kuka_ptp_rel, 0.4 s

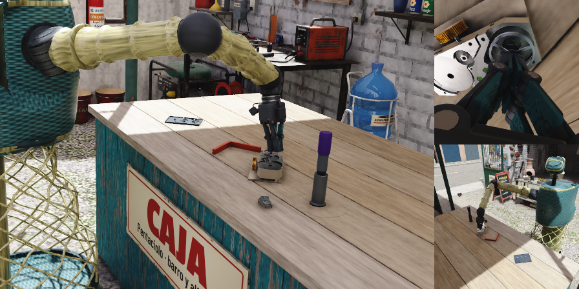R joints 117 60 46 102 -94 -75 118, 731 -489 73, 3 -25 -97, 98 20 -1, 1. Torso joints 578. Base. Camera -352 -1967 643, 48 82 -30, 87 -49 6

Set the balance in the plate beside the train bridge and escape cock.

PTP_REL {A1 -0.11, A2 0.19, A3 -0.12, A4 0.21, A5 -0.34, A6 0.50, A7 0.24}
GRIP(0.2)
